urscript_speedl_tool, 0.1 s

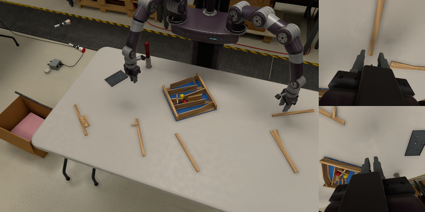R -208 1180 1150, 0 100 0, -76 0 65, 14. L 711 1289 988, 0 100 1, 12 1 -99, 40. Base. Camera 1372, -3 78 62, 100 4 0

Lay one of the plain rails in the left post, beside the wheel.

speedl(in_tool([0.000, 0.000, 0.000, 0.00, 0.00, 0.00]), a=5) # right
rq_move(218) # right
speedl(in_tool([0.032, -0.004, 0.139, -0.04, -0.01, 0.00]), a=5) # left
rq_move(146) # left
set_base([0.000, 0.000, 0.00])
